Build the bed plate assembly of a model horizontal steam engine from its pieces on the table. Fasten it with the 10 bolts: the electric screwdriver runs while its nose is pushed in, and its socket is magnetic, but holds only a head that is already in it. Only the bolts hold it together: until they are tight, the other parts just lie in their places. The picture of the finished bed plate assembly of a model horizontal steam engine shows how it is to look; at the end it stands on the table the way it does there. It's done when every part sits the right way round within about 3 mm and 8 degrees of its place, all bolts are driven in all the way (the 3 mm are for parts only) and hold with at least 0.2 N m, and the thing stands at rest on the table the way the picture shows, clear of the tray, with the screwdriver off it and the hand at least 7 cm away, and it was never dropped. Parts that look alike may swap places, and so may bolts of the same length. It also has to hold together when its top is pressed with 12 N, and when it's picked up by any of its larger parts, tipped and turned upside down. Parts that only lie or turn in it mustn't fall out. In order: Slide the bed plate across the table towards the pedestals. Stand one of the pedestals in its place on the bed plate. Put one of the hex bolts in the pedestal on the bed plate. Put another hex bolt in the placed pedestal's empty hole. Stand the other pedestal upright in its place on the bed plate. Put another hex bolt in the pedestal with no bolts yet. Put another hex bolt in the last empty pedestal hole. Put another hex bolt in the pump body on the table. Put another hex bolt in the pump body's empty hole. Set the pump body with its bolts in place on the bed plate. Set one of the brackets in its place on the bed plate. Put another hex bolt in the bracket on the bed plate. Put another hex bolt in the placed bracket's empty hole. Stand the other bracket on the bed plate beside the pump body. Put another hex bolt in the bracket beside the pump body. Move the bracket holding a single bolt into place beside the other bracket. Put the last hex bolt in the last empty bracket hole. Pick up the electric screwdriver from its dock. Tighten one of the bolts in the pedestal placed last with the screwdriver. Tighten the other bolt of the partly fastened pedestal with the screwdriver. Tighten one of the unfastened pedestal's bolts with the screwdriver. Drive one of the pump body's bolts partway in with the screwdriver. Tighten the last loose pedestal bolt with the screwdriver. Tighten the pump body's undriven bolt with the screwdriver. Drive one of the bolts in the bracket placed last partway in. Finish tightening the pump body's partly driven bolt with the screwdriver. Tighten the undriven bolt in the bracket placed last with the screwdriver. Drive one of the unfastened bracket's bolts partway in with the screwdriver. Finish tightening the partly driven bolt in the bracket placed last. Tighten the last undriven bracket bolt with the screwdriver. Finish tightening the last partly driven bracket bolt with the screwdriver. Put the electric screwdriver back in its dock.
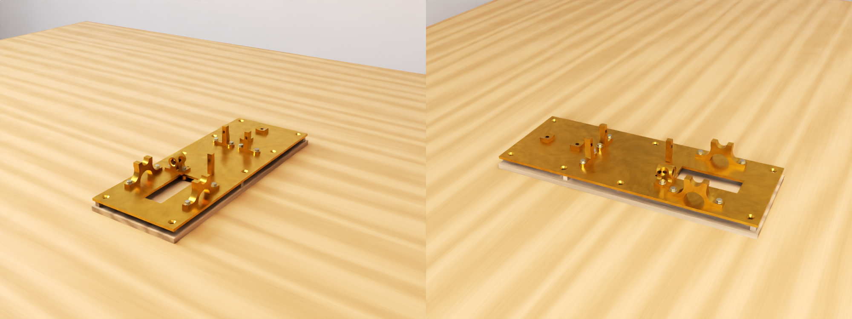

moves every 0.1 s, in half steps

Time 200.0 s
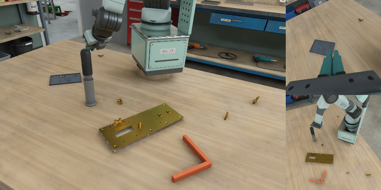C532 R445581470456568558580500561006e497467453

R563472477479544485500
R559484479479546488500
R556492476479546488500
R550500474478544489500
R543502471475544492500
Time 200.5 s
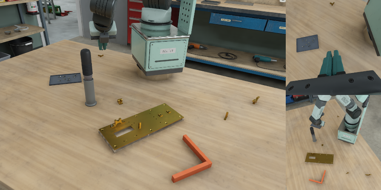C532 R460578464486583554597500525006e494459464

R538502467474544494500
R534500463475546495500
R529498459476546498500
R523498454474544499500
R521500447473544501500
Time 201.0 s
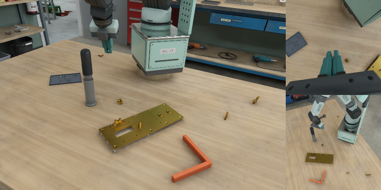C532 R468578453507594534599499484006e492456470

R523500441475542505500
R523500435476542506500
R522502427475544508500
R520504423475544511500
R523508420477542512500
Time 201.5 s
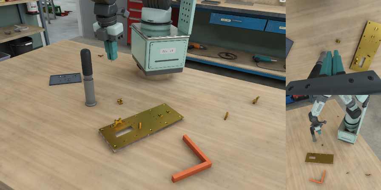C532 R473578437509599511587498450006e495455471

R524516416478542513500
R527526411479542516500
R533536408480542517500
R534544409483540517500
R533552413485538518500
